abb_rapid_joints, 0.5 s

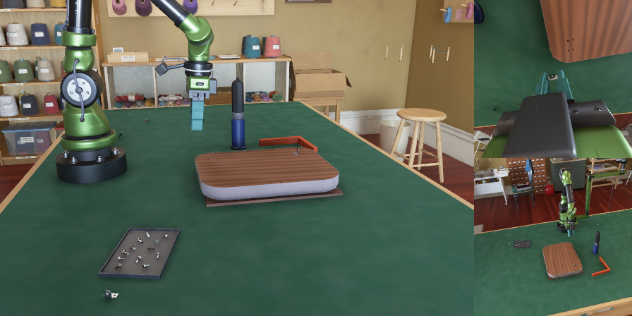R joints 0 2 -5 131 -16 60 -23, 266 -26 118, -7 1 -100, 2 -100 -1, 19. Camera 200 -1078 375, 15 94 -32, 99 -16 -1
MoveAbsJ [0.1,1.8,-5.3,131.0,-16.1,60.1,-22.5], vmax, fine, tool0;
g_MoveTo 19.0;

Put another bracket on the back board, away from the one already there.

MoveAbsJ [4.9,8.0,-9.0,129.9,-11.6,49.4,-28.7], vmax, fine, tool0;
g_MoveTo 16.8;
